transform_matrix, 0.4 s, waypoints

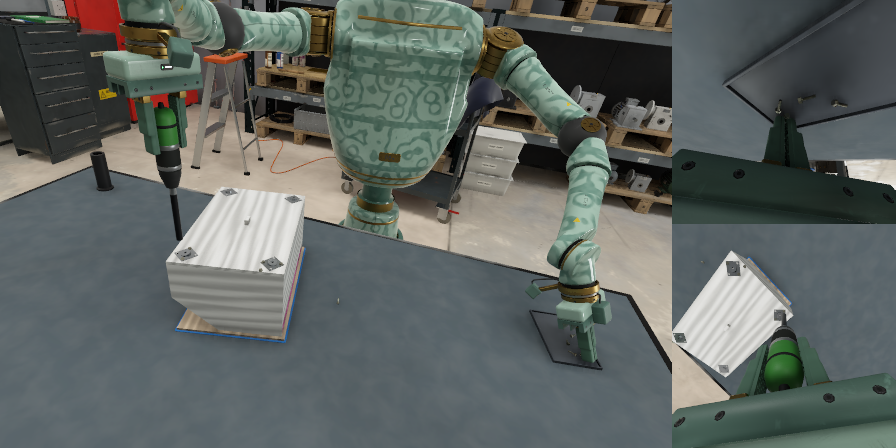R 604 -397 375, 0 0 -100, 85 -52 0, 34. L 595 401 18, 39 32 -86, -63 77 0, 2. Base. Camera 1129 -148 574, -86 2 -51, -4 99 10
right matrix: 0.524 0.851 -0.002 0.604 0.851 -0.524 0.004 -0.397 0.002 -0.004 -1.000 0.375; gripper: 0.034
left matrix: -0.669 -0.633 0.389 0.595 -0.546 0.774 0.320 0.401 -0.504 0.001 -0.864 0.018; gripper: 0.002
base: 0.000 0.000 0.000

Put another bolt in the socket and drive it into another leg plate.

right matrix: 0.524 0.851 -0.002 0.605 0.851 -0.524 0.003 -0.397 0.002 -0.004 -1.000 0.377; gripper: 0.025
left matrix: -0.671 -0.633 0.386 0.595 -0.546 0.774 0.320 0.402 -0.502 0.004 -0.865 0.020; gripper: 0.000
